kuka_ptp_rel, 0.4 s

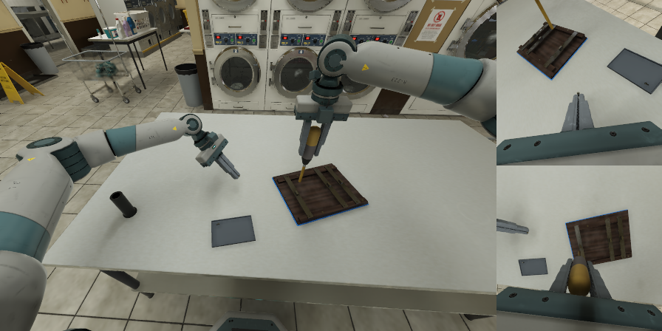R joints 101 35 -88 104 -79 96 69, 584 -160 255, -1 0 -100, 0 -100 0, 35. L joints 77 37 -88 87 -69 63 -76, 635 82 75, -12 -59 -80, -90 40 -16, 2. Torso joints 647. Base. Camera 139 4 616, 72 4 -70, 5 -100 0

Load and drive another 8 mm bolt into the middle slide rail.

R: PTP_REL {A1 1.67, A2 -11.38, A3 0.71, A4 -8.85, A5 1.44, A6 0.74, A7 2.83}
R: GRIP(25.2)
L: PTP_REL {A1 -9.76, A2 1.31, A3 9.33, A4 -7.60, A5 18.90, A6 2.43, A7 -9.66}
L: GRIP(0.0)
SET_torso({t1 2.7})
